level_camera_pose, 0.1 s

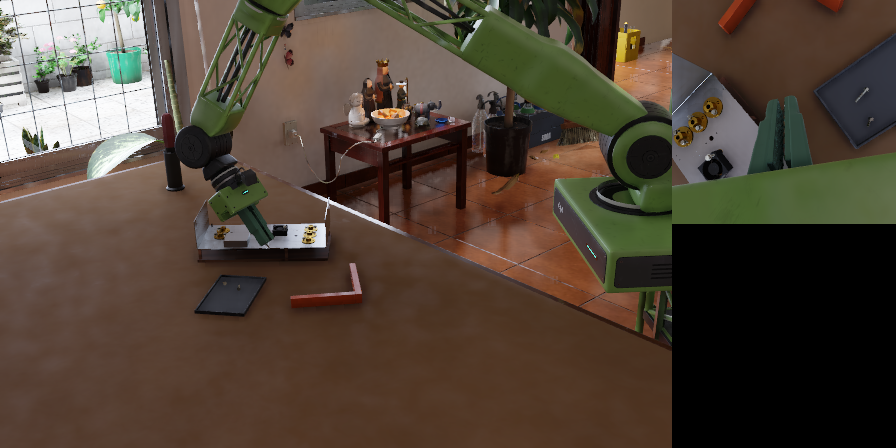R -161 667 1474, 52 78 -35, -57 0 -82, 5. Base. Camera 725, -2 39 92, 100 4 0
R460667619552578465443500418005 B500500500

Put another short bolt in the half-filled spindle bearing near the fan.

R462666620540584464433500426000
